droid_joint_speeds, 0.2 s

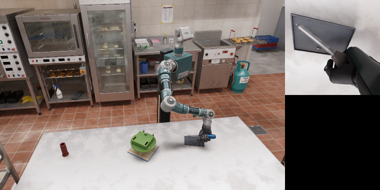R joints 57 35 -86 88 30 -90 -45, 555 -236 56, 37 -87 -32, 5 37 -93, 0, tips 35 63 103, 20 36 70, 6 34 69, -9 31 65, -22 30 63. Torso joints 732. Base. Camera 1152 -1187 1069, -70 51 -50, 60 80 -2

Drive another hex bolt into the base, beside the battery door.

[0.02, 0.04, 0.01, 0.07, 0.02, -0.04, -0.01, 1.00, 0.000, 0.000, 0.000, 0.000, 0.000, 0.000, 0.000, 0.000, 0.000, 0.000, 0.000, 0.000, 0.000, 0.000, 0.000, 0.000, 0.000, 0.000, 0.00]
